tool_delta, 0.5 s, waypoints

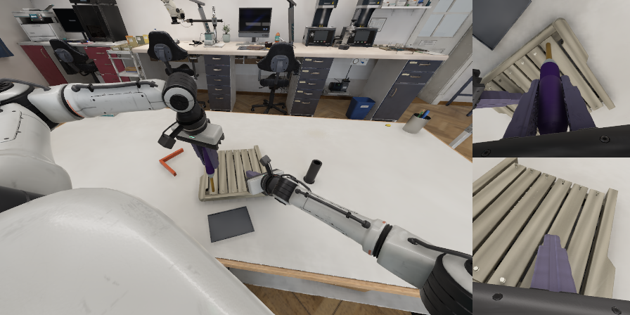R 56 503 454, -31 57 76, 92 0 38, 0. L -87 369 384, 10 97 22, -92 1 39, 30. Base. Head 38 42. Camera 1307, 0 67 74, 100 0 0

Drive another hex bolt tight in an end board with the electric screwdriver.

R492501504500498500501 L500500506500500500490 B500500500 E501500
